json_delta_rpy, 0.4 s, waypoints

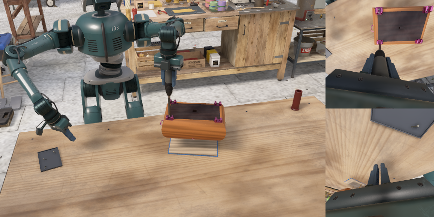R 516 -201 97, -4 43 -90, -74 -62 -26, 7. L 604 245 376, -1 0 -100, 54 84 0, 32. Base. Camera 1783 12 994, -84 15 -53, 19 98 -3

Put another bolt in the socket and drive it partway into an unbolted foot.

{"right": {"position": {"x": 10.2, "y": -76.0, "z": -28.5}, "rotation": {"roll": -16.6, "pitch": 4.4, "yaw": -33.2}, "grip": 0.08}, "left": {"position": {"x": 0.2, "y": -0.7, "z": 3.3}, "rotation": {"roll": 0.0, "pitch": -0.3, "yaw": 0.0}, "grip": 0.00}, "base": {"forward": 0.0, "left": 0.2, "turn_left": 0.0}}
